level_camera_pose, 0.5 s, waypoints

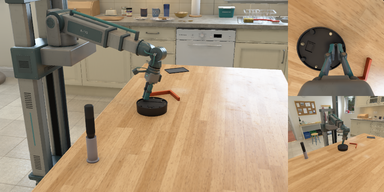R 1 610 1601, -27 96 -2, -33 -8 94, 8. Base. Camera 674, -1 36 93, 100 2 0
R500652650473596498467492594008 B500500500

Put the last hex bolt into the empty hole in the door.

R500653650473596498467492594000 B500499500
